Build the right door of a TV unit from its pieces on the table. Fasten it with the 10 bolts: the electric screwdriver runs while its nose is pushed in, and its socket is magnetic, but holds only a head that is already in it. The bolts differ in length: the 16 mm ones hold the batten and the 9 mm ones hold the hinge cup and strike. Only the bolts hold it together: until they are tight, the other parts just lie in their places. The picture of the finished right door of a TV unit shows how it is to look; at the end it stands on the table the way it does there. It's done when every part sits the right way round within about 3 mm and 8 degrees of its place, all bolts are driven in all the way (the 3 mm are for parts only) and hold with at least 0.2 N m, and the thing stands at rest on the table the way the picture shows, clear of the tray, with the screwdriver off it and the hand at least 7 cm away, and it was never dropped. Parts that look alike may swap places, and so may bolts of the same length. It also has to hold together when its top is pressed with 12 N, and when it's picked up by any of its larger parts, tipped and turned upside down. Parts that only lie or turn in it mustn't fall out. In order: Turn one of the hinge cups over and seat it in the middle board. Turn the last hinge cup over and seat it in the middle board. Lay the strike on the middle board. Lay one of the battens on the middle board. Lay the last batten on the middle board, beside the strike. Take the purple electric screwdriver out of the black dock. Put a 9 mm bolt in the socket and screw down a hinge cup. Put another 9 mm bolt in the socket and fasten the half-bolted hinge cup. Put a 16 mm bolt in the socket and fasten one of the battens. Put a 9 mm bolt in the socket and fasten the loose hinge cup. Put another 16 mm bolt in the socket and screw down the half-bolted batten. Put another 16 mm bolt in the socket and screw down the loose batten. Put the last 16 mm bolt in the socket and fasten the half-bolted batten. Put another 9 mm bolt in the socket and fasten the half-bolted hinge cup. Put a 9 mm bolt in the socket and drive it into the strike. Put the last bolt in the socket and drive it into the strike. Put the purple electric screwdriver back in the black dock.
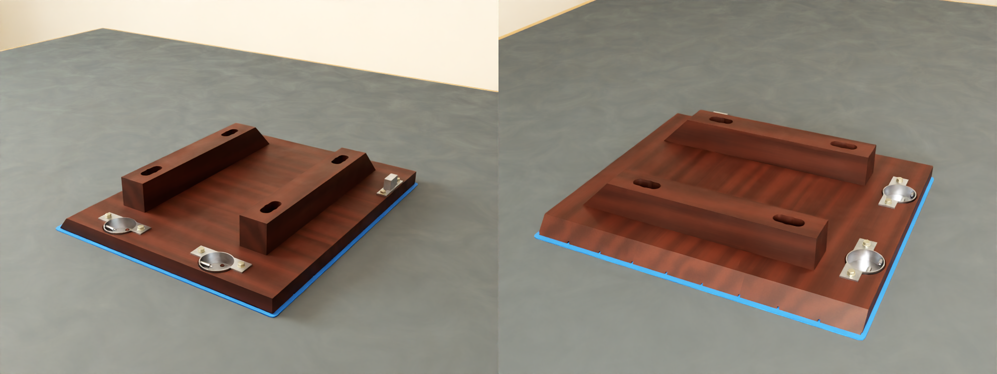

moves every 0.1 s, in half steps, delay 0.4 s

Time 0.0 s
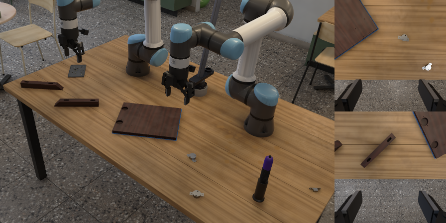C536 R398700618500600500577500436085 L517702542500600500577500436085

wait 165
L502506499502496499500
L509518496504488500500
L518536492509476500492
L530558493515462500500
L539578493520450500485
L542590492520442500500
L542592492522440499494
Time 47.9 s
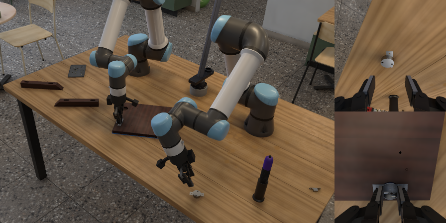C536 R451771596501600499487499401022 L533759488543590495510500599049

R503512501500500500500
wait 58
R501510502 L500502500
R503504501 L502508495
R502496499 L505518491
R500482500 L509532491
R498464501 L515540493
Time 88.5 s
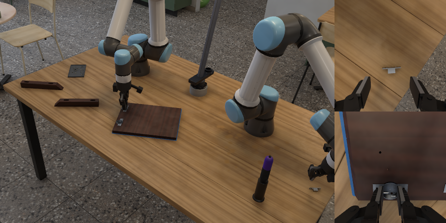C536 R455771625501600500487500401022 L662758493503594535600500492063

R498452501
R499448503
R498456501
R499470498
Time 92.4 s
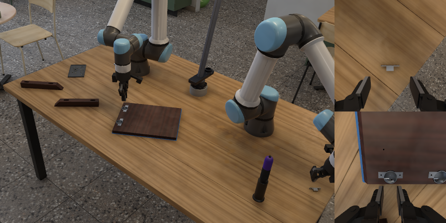C536 R455757625501600500487500401022 L663758492500594534600500499063

L502544519
L501538517
L501528511
L501520506
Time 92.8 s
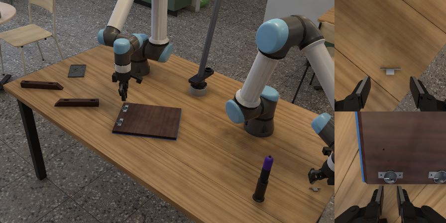C536 R455757625501600500487500401022 L663764494500594534600500499063

L499516507
L497510503
L498506501
hold
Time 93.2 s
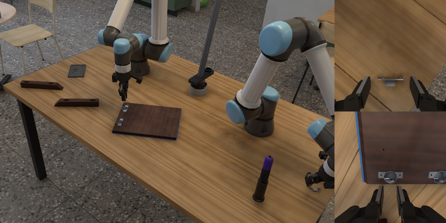C536 R455757625501600500487500401022 L663772497500594534600500499063

hold
L500500500500500500490
hold
hold
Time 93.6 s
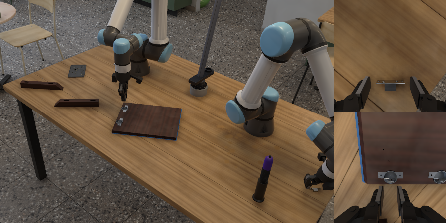C536 R455757625501600500487500401022 L663775498500594534600500499063

hold
L500500500500500500496
hold
L500500500500500500497
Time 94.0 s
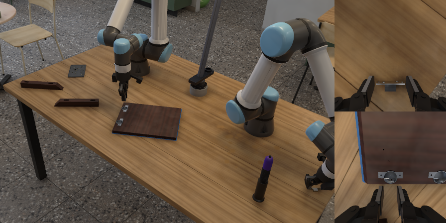C536 R455757625501600500487500401022 L663775498500594534600500499053

hold
L500500500500500500490
hold
hold
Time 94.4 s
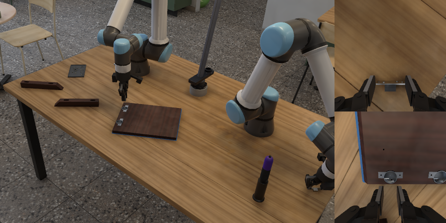C536 R455757625501600500487500401022 L663775498500594534600500499049

hold
hold
hold
hold
hold
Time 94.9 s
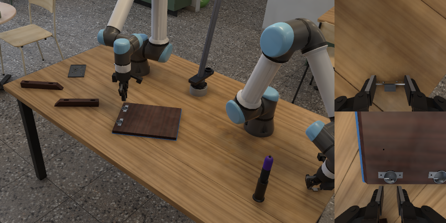C536 R455757625501600500487500401022 L663775498500594534600500499045

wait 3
R506498493499498498500 L500496500
R518494483495496494500 L500490500
R535486466491496489500 L500478500
R552478450484494483500 L500464500
R566474437479490479500 L493450503501504502500
R574474431478488475500 L481444507503510505500
R577472427477488473500 L463444515503518512500
R575468428477488473500 L442452527505528520500
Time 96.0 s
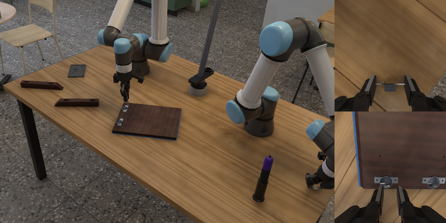C536 R459755621506600496489497401022 L663772498501594534600500499045

R575464428474488472500 L423460533505536524500
R578466429474488472500 L413468536504538529500
R578468429476488471500 L409472537505540531500
R576470430476488471500 L406478541505542531500
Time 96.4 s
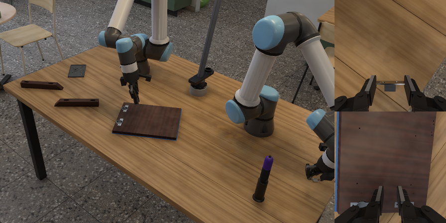C536 R473750607522596482496483402022 L658761500499594535600504491045

R570470433475490474500 L405482543505542531500
R566470437477490473500 L407484543505542531500
R556472446480492476500 L406484541505544531500
R541478459485494483500 L404482540505544531500
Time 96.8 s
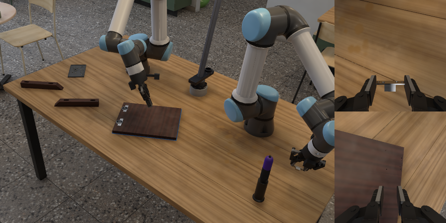C536 R490743591542586469499466406022 L641753507492592539590523464045

R525486478489496490500 L405480542505544531500
R511494491 L405482543506544532500
L407486543506542532500
L405488542505542531500
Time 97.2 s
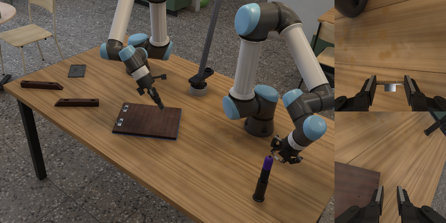C536 R504736578558572461499453412022 L620750517487588546567542439045

L402488541505542531500
L402488541505542531500
L403494542504544533500
L405500543504544533500
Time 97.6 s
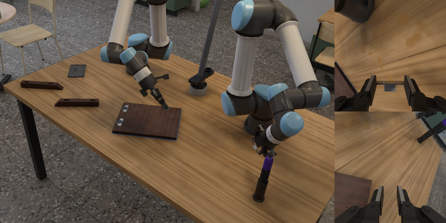C536 R507735575561567459499449414022 L600746526484583554533556424045

L407502543505542531500
L406500541505542531500
L405500542505542531500
L408502540505542531500
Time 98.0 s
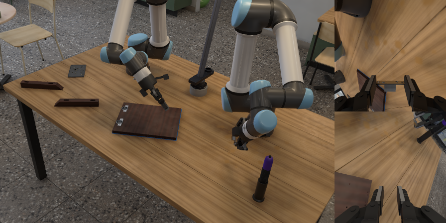C536 R507735575561567458498448414022 L582744534486578561500562421045

L405504542506544532500
L404506540506542532500
L402508541503542531500
L404508540503542531500
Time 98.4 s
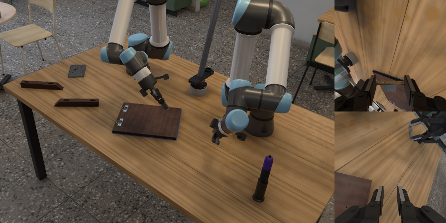C536 R507735575561567458498448414022 L560744545492572568457559432045

L409512537505540531500
L417516536506538528500
L433516531504530522500
L449512523501522517500
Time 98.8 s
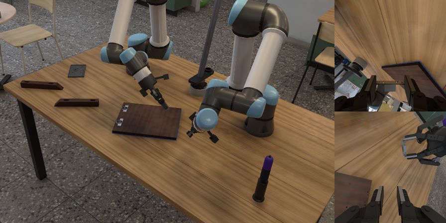C536 R507735575561567458498448414022 L542744553498569572428550451045

L471508513501512511500
L487504506
L496502502501500502500
hold
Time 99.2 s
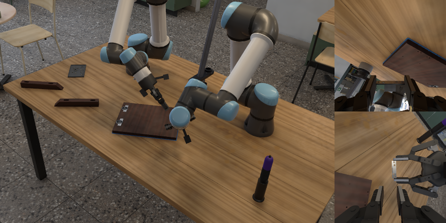C536 R507735575561567458498448414022 L522747562508567574408533480045

hold
hold
hold
hold
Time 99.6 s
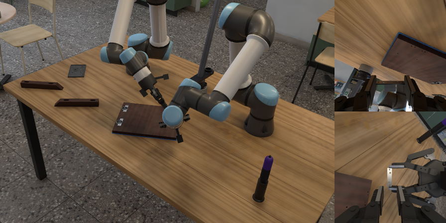C536 R507735575561567458498448414022 L518748564509567574405529485045

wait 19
R501502497
R506508495502500499500
R512514492503498501500
R517518488503498501500
R520524486
R523526487502500499500
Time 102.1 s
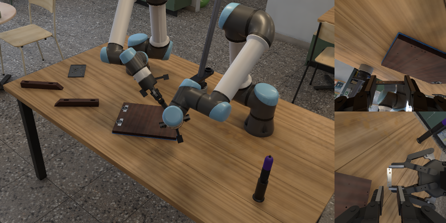C536 R507735574562567458498448414022 L518748564508567574405528485045

R523524487
R518522487500500500500
R516518491
R513512494
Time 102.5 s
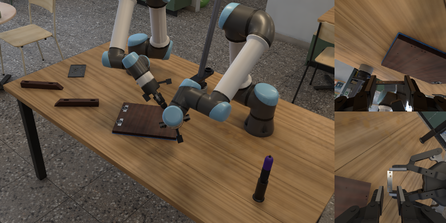C536 R511739572562568461499450413022 L518748564509567574405528485045

R507508497
R504504498
hold
hold
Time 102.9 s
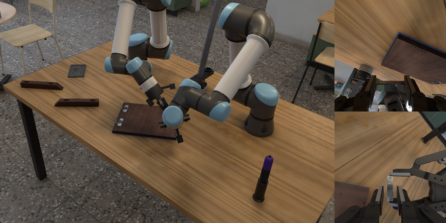C536 R515744569562568461500451413022 L518748564509567574405528485045

R500500500500500500478
hold
hold
hold
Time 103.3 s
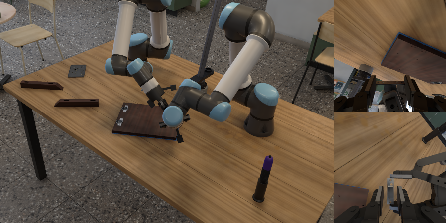C536 R516745569562568461499450413022 L518748564508567574405528485045

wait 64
L500500500500500500523
hold
hold
hold
hold
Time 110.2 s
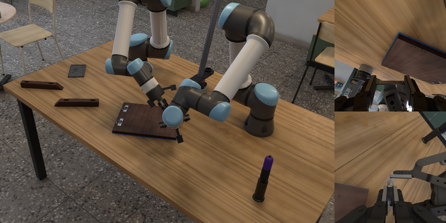C536 R516745569562568461500450413007 L518748564509567574405528485045

hold
L499498498
L501496497
L501492493
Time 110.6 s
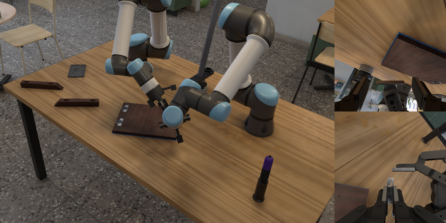C536 R516745569562568461499451413007 L518748564509567574405528485068

R497498503 L500484485
R494494505500498500500 L498474472
R488488508 L498466461
R486484508499492503500 L499458454499498498500
R486486508499478507500 L513452457493490494500
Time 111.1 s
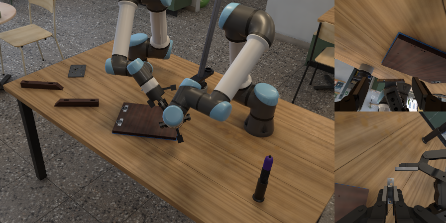C536 R516745569562568461499450413007 L518747563508567574405528485068

R490494507496464511500 L534450464487478491500
R494502505493450514500 L558452478481466487500
R495506504492440517500 L578458488476456482500
R497508503491436519500 L591462496471452480500
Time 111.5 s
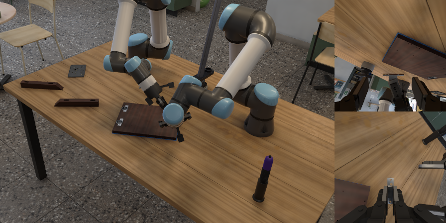C536 R513742571563569463504450414007 L518739554508568573406529483068

R498510505491432519500 L596460498468448479500
R498510505491432519500 L593458497468446479500
R497510503491432519500 L590456494468446479500
R496510502491434519500 L590458494469448477500
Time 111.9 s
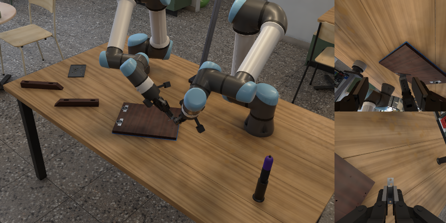C536 R512743572565574485542448426007 L532729549497578563418534454068

R498510501491434519500 L593460497469450477500
R498510501489432520500 L597462500469448477500
R496512502489432520500 L594462499469448477500
R496512500491434519500 L584462497472452478500
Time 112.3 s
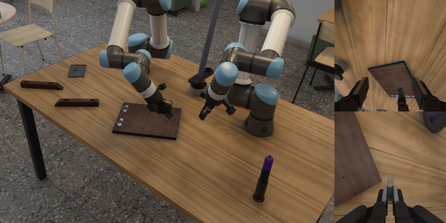C536 R511745573556582510578452460007 L552720548488591540449528419068

R497512499491434519500 L574462494474458481500
R497512499489434520500 L555474495480470485500
R497512499489434518500 L534486498488480488500
R497512499489434520500 L517494499
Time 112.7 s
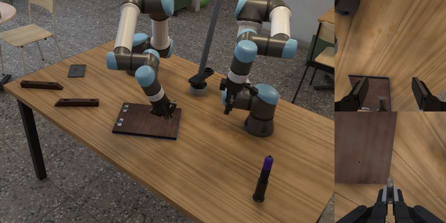C536 R510747573537589525592461501007 L569713548491598517483516403068

R497512497489434520500
R497512497488432521500
R497512497487432519500 L500498500
R497510497489436518500
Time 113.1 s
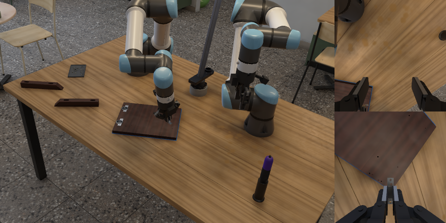C536 R510749573507595530581477553007 L582707547500600500510500400068

R499514498489440518500
R499520498490448516500
R497528499492462512500
R498540501494478507500
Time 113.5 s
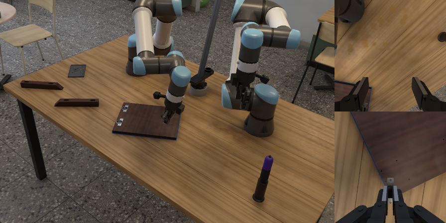C536 R509752572481596520547491588007 L582707547500600500510500400068

R500544500
R502538499498498501500
R502522499
R500510500
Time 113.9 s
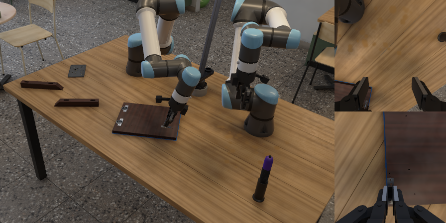C536 R508757572467594506515499599007 L582707547500600500509500400068

hold
hold
hold
hold
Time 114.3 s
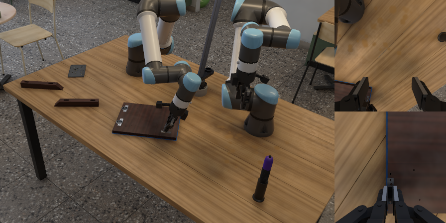C536 R508763572466594504513500599007 L582707547500600500509500400068

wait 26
R496506500
R489510501
R487512501503502501500
R491512500
R496510500
R498506501
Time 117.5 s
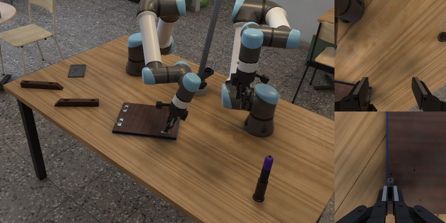C536 R508764572466594504513500599007 L582707547500600500509500400068

R500504500
R501504502
R501504502
R500504500
